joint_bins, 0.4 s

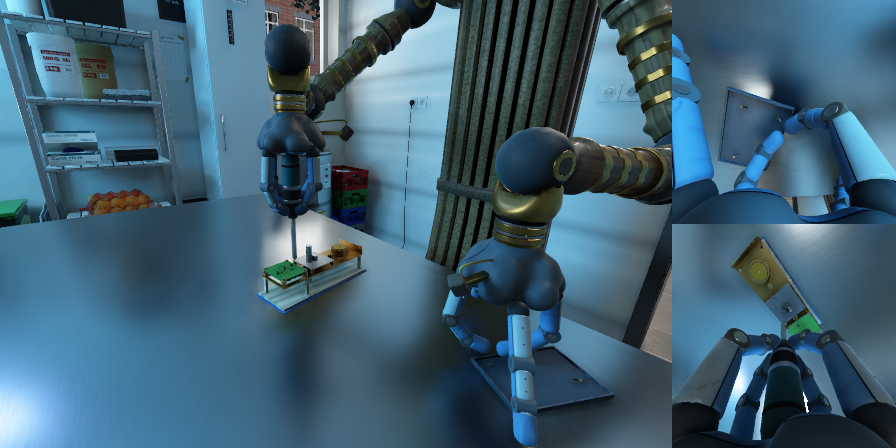R joints 27 48 -77 95 48 -103 42, 649 -26 180, 0 1 -100, 96 28 1, 24, tips 0 -21 178, 20 1 178, -2 23 178, -23 -1 178. L joints 91 29 -102 103 28 -96 145, 525 355 19, 0 0 -100, 63 -77 0, 8, tips 0 14 163, 146 0 158, 0 -14 163, -146 0 157. Torso joints 474. Base. Camera 945 519 345, -57 -76 -32, -80 60 1

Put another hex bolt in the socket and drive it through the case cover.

128 127 127 127 127 130 127 12 128 128 128 128 128 128 128 128 128 128 128 128 127 128 128 128 128 128 128 11 128 128 128 128 128 128 128 128 128 128 128 128 128 128 128 128
